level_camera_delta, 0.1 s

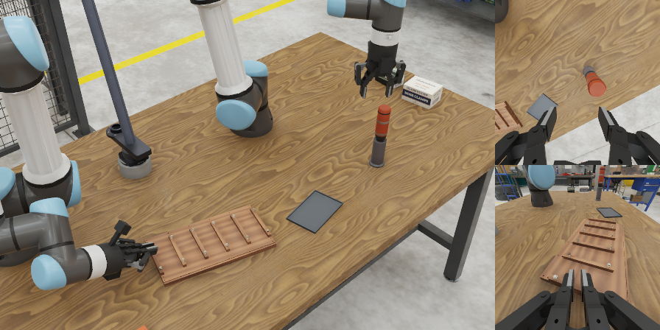R -278 1077 1007, 63 44 64, 71 0 -71, 10. L 337 867 1394, -3 100 -4, 99 4 9, 62. Camera 1140, -2 63 78, 100 2 0

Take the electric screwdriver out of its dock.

R500500500500500500501 L528513515504491497500
